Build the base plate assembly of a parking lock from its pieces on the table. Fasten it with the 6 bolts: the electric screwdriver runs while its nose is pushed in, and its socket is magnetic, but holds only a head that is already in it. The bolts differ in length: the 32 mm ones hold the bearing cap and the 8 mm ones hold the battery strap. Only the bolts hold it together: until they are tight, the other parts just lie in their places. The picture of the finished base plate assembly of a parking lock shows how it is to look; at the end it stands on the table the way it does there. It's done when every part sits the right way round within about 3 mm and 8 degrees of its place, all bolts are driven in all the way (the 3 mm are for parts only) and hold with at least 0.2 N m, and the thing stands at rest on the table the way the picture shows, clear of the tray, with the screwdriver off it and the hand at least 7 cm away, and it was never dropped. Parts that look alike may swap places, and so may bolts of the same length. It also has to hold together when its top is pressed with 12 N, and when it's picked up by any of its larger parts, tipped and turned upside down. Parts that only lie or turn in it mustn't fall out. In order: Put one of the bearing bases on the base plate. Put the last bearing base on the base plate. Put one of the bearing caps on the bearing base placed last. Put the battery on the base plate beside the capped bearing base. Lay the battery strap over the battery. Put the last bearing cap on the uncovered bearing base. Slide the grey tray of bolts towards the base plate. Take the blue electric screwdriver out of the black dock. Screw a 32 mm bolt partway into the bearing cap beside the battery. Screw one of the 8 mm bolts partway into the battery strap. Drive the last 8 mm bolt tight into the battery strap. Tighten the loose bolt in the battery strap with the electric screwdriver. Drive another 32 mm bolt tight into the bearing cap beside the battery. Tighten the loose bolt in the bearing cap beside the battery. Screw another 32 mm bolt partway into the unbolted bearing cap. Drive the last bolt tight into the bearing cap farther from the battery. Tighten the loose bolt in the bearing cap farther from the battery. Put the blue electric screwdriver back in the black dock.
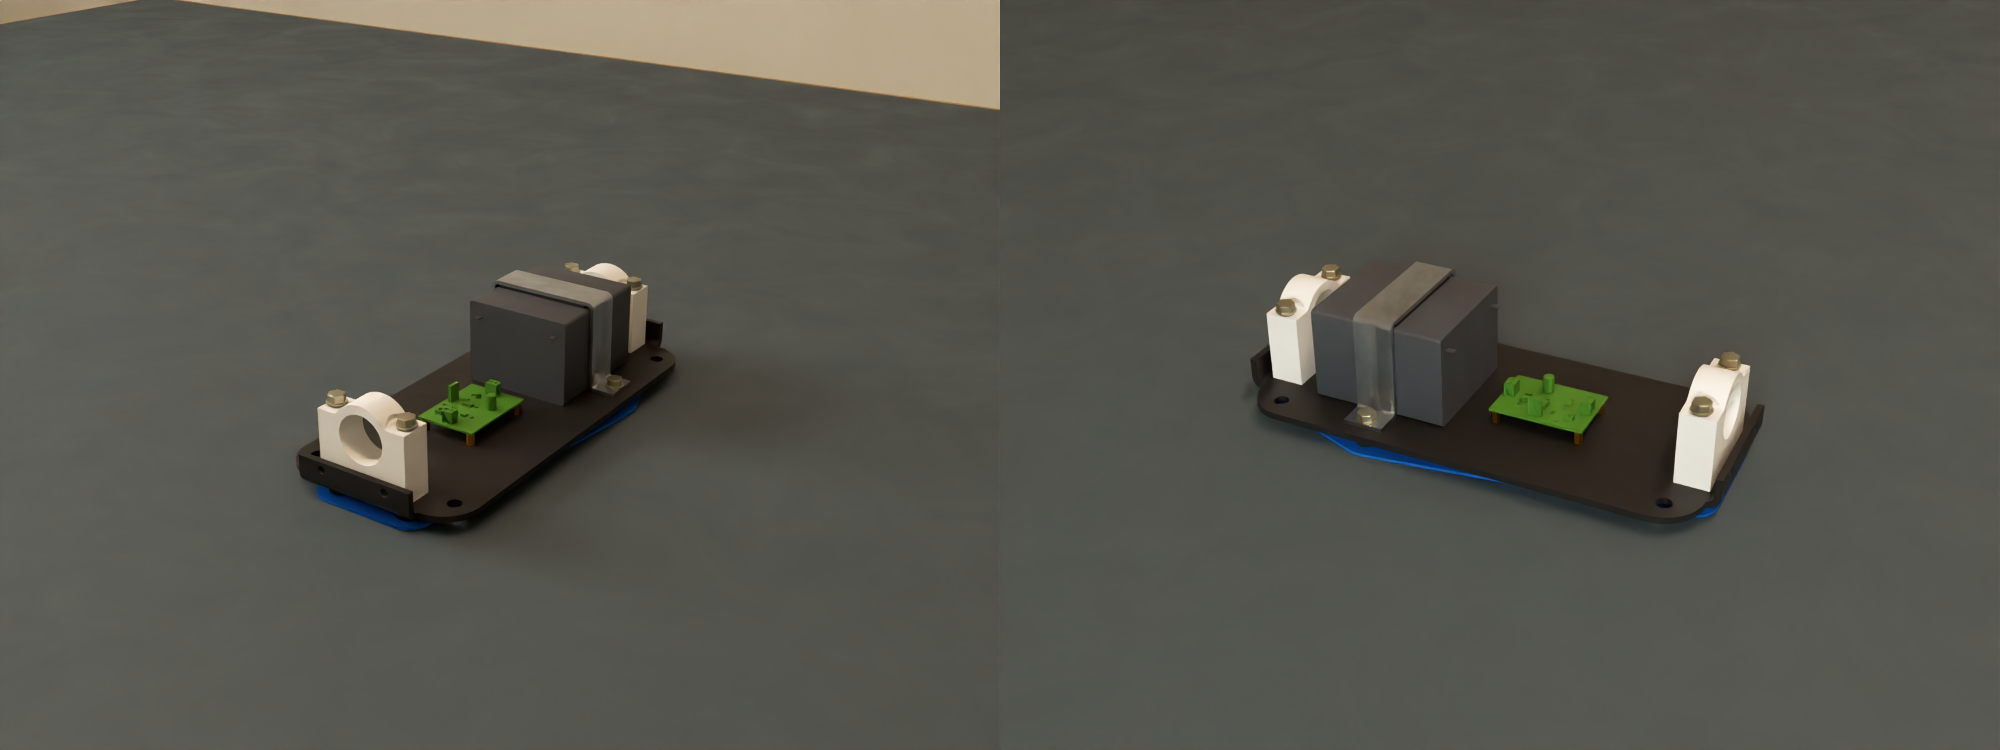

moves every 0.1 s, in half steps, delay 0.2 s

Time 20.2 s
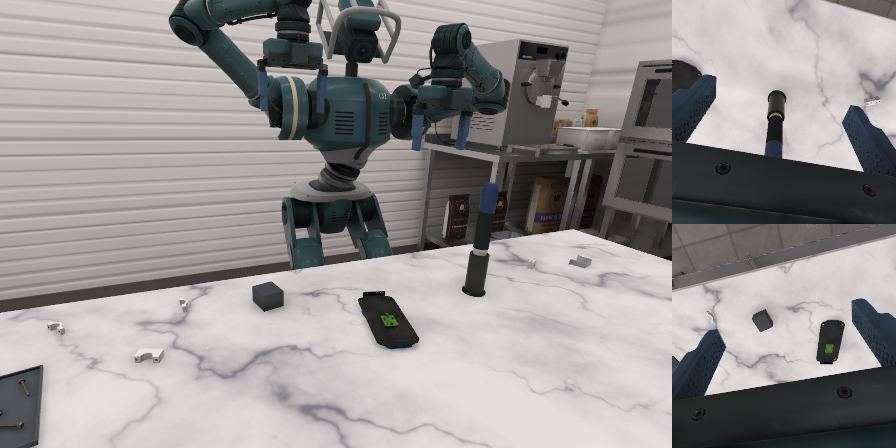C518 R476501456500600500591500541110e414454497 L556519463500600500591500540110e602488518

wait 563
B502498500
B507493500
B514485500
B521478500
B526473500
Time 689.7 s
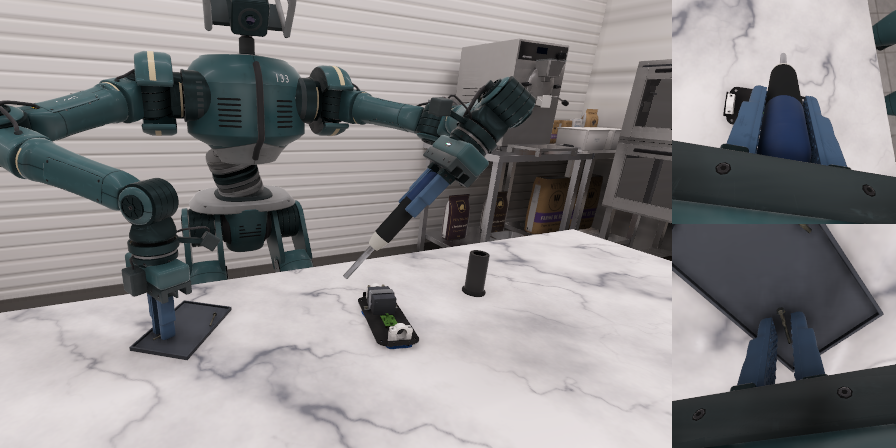C518 R433587383500600500577500437014e364514407 L528536399437578496489497599031e558506475

hold
hold
hold
hold
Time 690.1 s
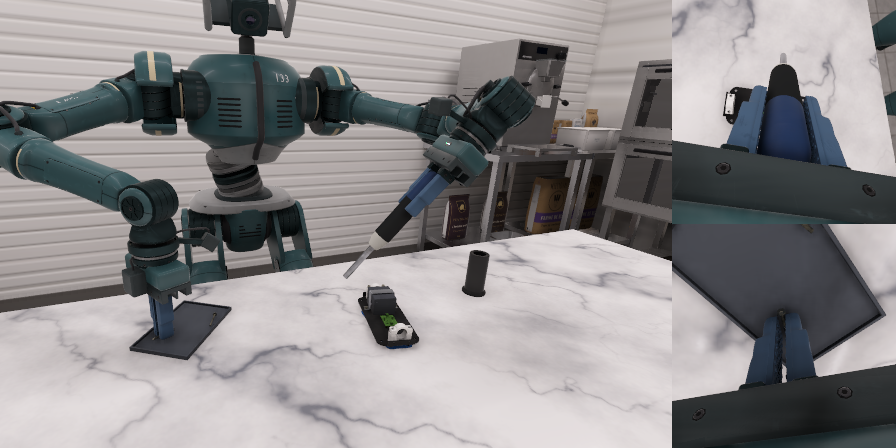C518 R432587383500600500578500437002e364514407 L528536399437578496489497599031e558506475

hold
hold
hold
hold
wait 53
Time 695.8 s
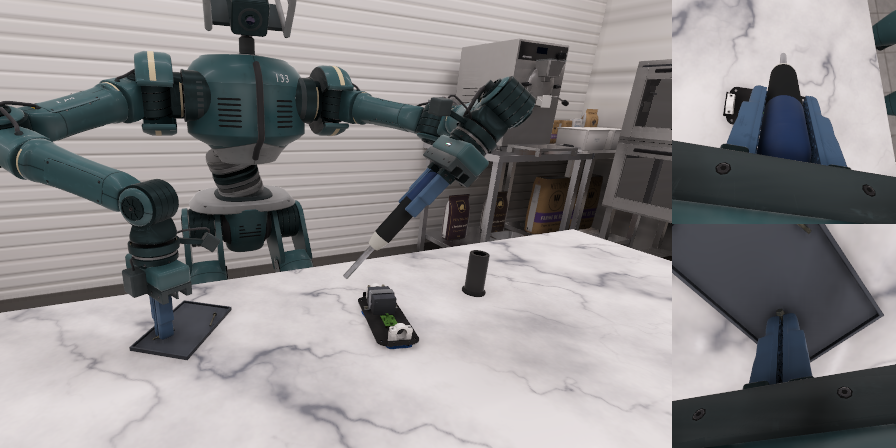C518 R432587383500600500578500437000e364514407 L528536399437578496489497599031e558506475

hold
hold
R500494500
R500486500
R506474501500502496500
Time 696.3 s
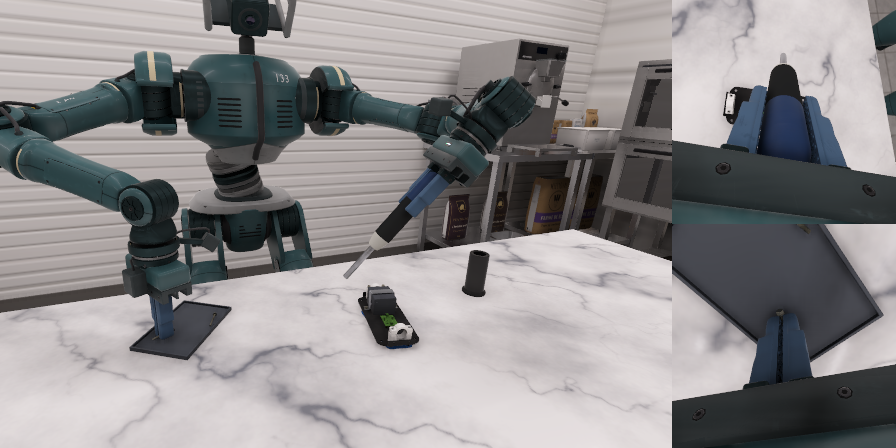C518 R433587383500600500577500437001e364514407 L528536399437578496489497599031e558506475

R518466504501506492500
R537466508503514486500
R557470512504522478500
R577476518507528471500
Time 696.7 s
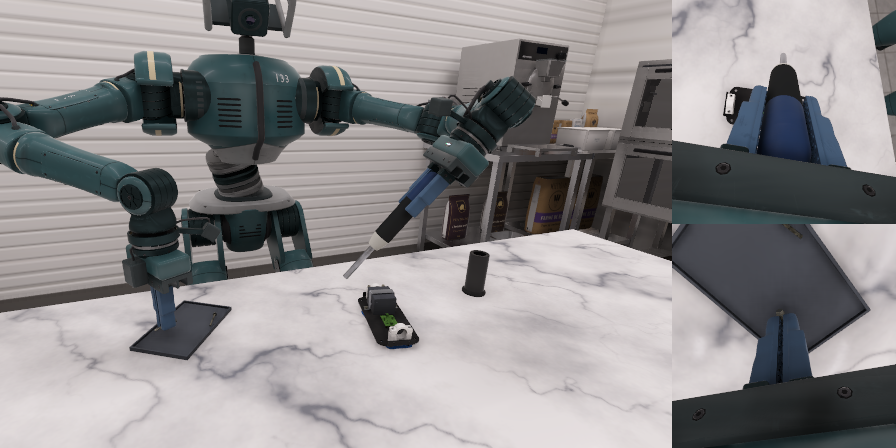C518 R434582383503600500576498435001e363512407 L528536399437578496489497599031e558506475

R590480521509532467500
R594480522512534465500
R594478520514534463500e518516498
R594478520516534463500
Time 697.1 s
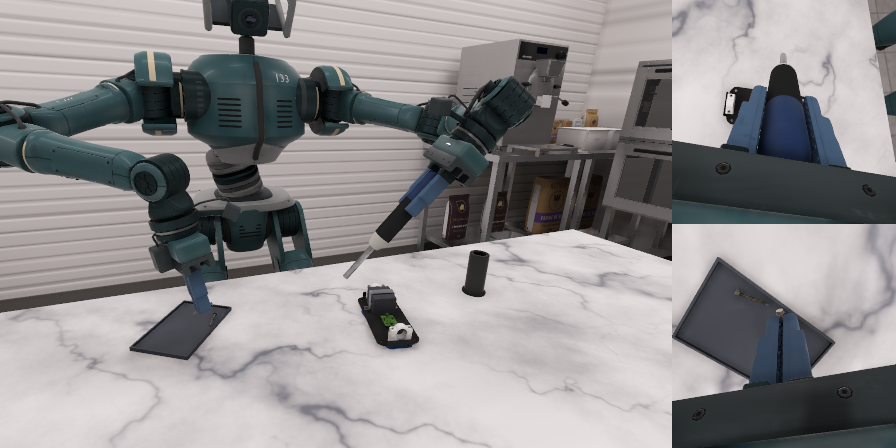C518 R451577387524597502560488421001e366514406 L528536399437578496489497599031e558506475

R592478521518532464500
R590478521520530464500
R589478519522528464500
R587482519521526468500
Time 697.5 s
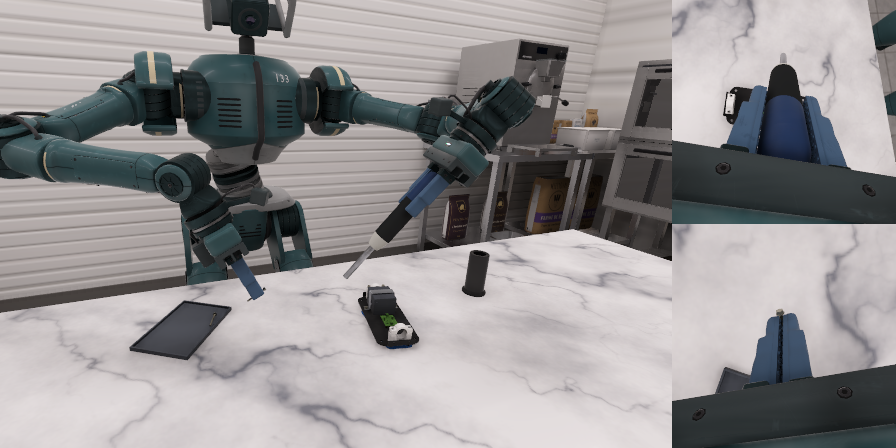C518 R471572391550587504533486407001e371519406 L528536399437578496489497599031e558506475

R579486516519522472500
R565496513514516477500
R549506509509510487500
R534512505505504494500
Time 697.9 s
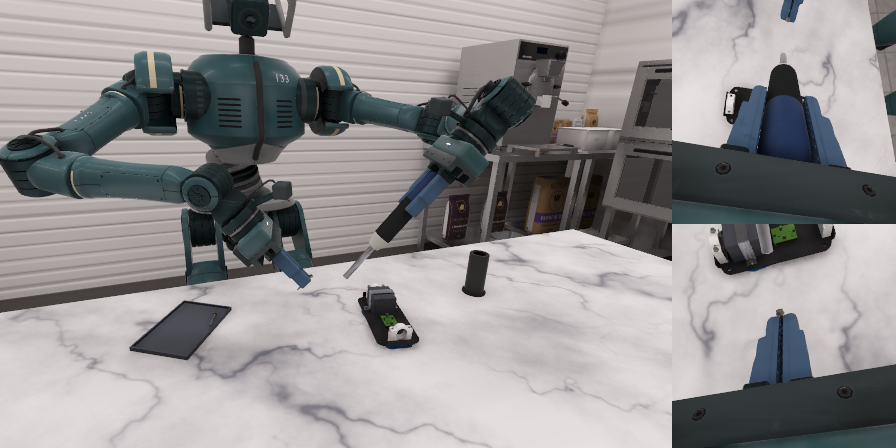C518 R492567396572569505510497401001e380528407 L528536399437578496489497599031e558506475

R524516504
R514514503
R508508501
hold
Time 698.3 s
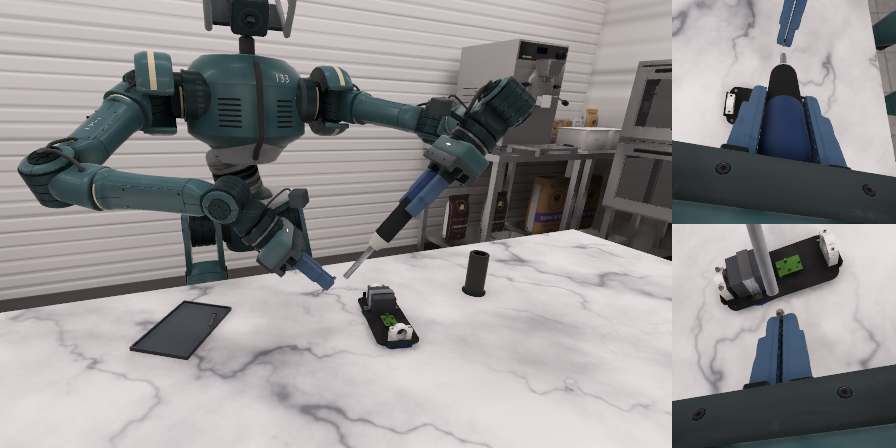C518 R500570397575566505507500400001e385530408 L528536399437578496489497599031e558506475

hold
hold
hold
hold
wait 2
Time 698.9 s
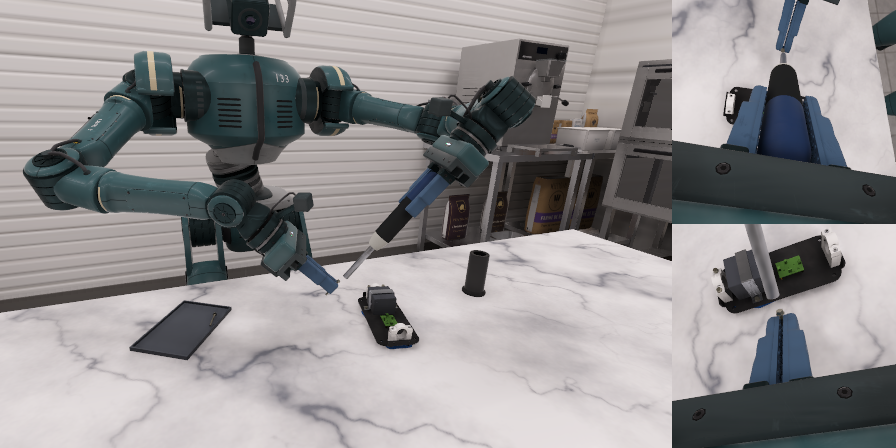C518 R500571397575566505507500400001e385530408 L528536399437578496489497599031e558506475

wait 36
L494498499
L488498497
L488502497
L492504499
L496504502
L496502502
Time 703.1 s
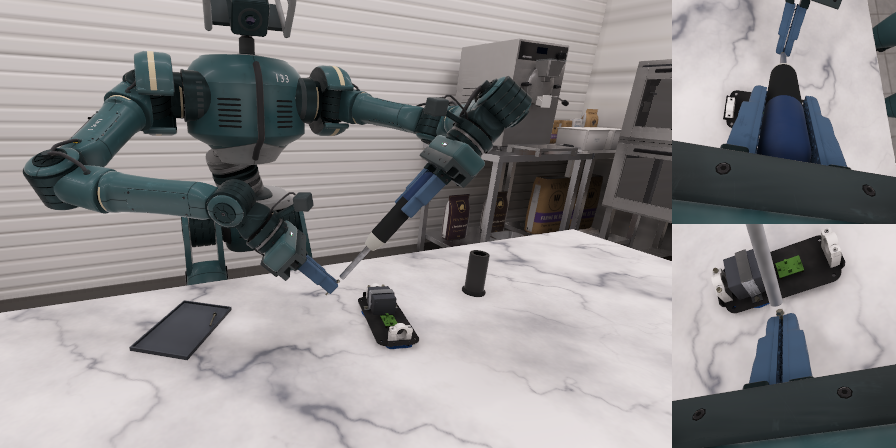C518 R500571397575566505507500400001e385530408 L526537399437578496489497599031e557506475

L498502500
hold
R500498500 L498500500
hold
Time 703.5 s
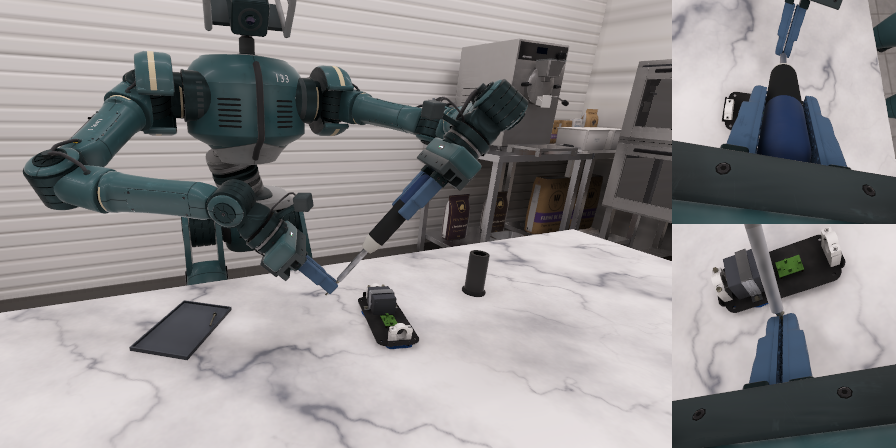C518 R500571397575566505507500400001e385530408 L526537399437578496489497599031e557507475

hold
hold
hold
hold
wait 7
